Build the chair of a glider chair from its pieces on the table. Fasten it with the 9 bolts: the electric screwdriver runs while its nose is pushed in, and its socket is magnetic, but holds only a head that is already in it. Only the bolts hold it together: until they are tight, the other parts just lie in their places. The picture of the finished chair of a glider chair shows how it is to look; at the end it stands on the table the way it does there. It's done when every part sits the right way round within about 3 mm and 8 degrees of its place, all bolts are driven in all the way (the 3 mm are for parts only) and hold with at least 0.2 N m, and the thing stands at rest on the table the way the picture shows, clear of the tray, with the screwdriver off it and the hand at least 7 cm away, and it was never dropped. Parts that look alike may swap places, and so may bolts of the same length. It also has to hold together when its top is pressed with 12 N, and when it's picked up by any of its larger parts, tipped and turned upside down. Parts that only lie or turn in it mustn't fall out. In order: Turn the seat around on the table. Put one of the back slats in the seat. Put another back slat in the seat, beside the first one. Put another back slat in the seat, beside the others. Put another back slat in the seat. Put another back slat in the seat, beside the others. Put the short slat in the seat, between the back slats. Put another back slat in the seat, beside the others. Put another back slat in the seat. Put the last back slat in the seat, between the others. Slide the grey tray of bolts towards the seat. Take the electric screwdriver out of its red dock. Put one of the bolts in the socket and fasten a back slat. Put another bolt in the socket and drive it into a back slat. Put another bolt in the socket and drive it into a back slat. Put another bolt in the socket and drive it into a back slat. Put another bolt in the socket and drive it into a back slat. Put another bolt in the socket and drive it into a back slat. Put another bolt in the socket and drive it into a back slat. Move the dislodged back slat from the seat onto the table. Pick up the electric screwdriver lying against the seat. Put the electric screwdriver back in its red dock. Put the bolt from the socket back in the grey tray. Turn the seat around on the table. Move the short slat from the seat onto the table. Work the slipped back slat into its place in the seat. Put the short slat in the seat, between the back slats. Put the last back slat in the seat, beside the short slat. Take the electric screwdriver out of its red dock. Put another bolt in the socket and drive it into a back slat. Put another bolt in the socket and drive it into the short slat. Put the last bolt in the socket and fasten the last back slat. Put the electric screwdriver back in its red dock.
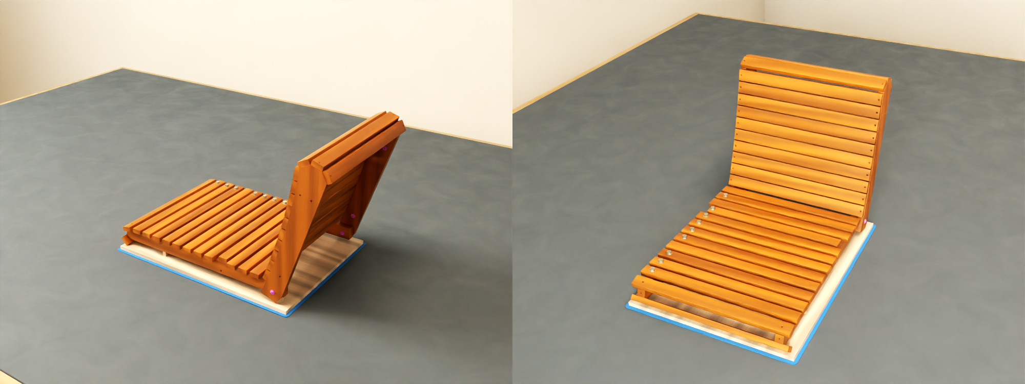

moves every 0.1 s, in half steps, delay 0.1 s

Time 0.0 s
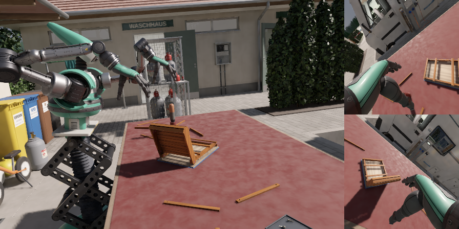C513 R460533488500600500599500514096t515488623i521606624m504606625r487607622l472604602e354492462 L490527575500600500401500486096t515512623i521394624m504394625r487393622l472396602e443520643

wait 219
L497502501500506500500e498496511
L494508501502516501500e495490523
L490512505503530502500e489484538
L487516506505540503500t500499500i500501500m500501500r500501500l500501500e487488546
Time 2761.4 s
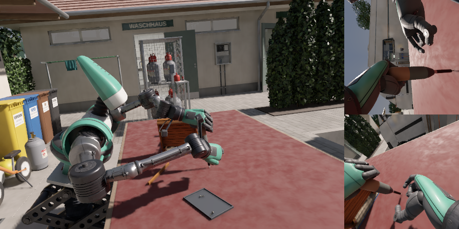C513 R528594473475546585596523516035t516512611i515582612m506544574r490541566l479539560e437578400 L536579496562562548429519567000t518452620i521444624m506456624r489455620l473451609e466550572

R503478521513500465500
R505478522513502465500 Ll500501500
R506478520513502465500t499500500
R503488528510502473500
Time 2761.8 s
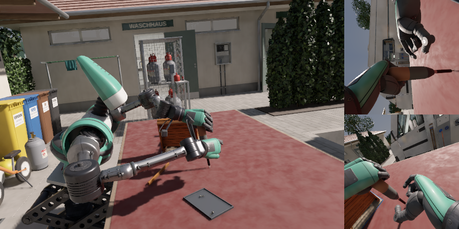C513 R529590478486543589599497516035t516512611i516582612m506544574r490541566l479539560e434577399 L536579496562562548429519567000t518452620i521444624m506456624r489455620l473451609e466550572

R499504538 Ll500499500
R497516541 Ll500499500
R496516536
R496514528
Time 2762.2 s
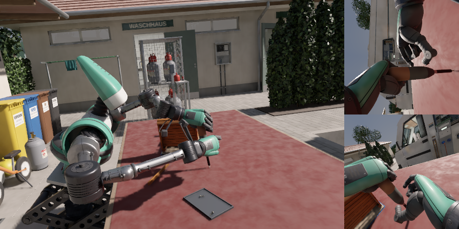C513 R529590484492540591598485515035t515512611i516582612m506544574r490541566l479539560e434578399 L536579496562562548429519567000t518452620i521444624m506456624r489455620l473451609e466550572

R496510524 Ll500501500
R496506517
R498504513
Ll500499500
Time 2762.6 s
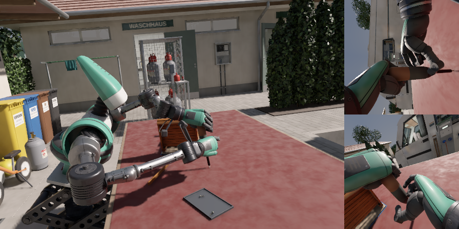C513 R529592489492540591598485515035t515512611i516582612m506544574r490541566l479539560e436580400 L536579496562562548429519567000t518452620i521444624m506456624r489455620l473451609e466550571

Ll500499500
Rt501501498i500499498
Rt501505495i500495495 Ll500501500
Ri501495496
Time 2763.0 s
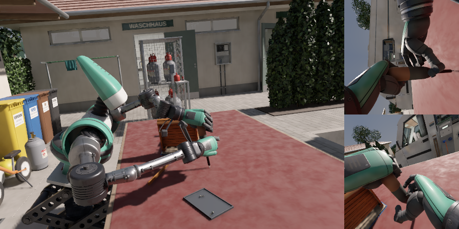C513 R529592490492540591598485515034t515513610i516581611m506544574r490541566l479539560e436580400 L536579496562562548429519568000t518452620i521444624m506456624r489455620l473451609e466550572

Ri501495498
Rt501505499i501496500 Ll500499500
Rt501505500i501495500
Ri501495500
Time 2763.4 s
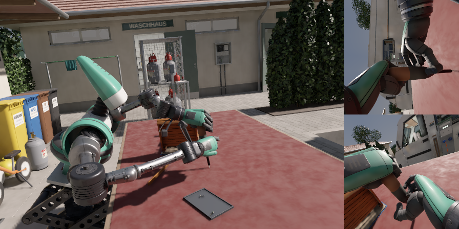C513 R529592490492540591598485515025t516519606i517574608m506544574r490541566l479539560e436580400 L536579496562562548429519568000t518452620i521444624m506456624r489455620l473451609e466550572

Ri500495500 Ll500501500
Rt500502500i500498500
R499500502i499500500
Rt500503500 Ll500499500
Rt501503500
Rt501504500
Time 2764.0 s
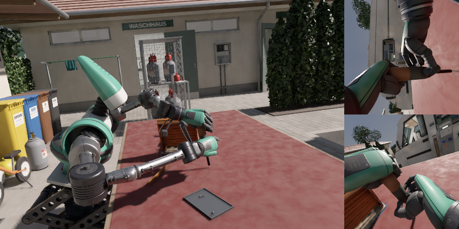C513 R529592490492540591598485515018t517524607i517572608m506544574r490541566l479539560e436580400 L536579496562562548429519568000t518452620i521444624m506456624r489455620l473451609e466550572

Ll500501500
Rt499499499i500498499
Rt500501498i501495498m500500499r500500499l500500499
Rt500504498i501492497m500500497r500500497l500500497 Ll500499500
Rt500506498i501492497l501500497
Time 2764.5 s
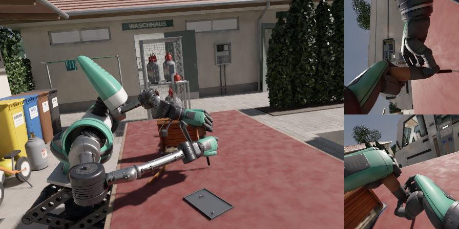C513 R529592490492540591598485515017t517526606i517570607m506544573r490541566l479539559e436580400 L536579496562562548429519568000t518452620i521444624m506456624r489455620l473452609e466550572

Rt500507499i501492498m500500497r500500497
Rm500500497r499500497l501501497 Ll500501500
Rm500500497
Rm500500497r500500497
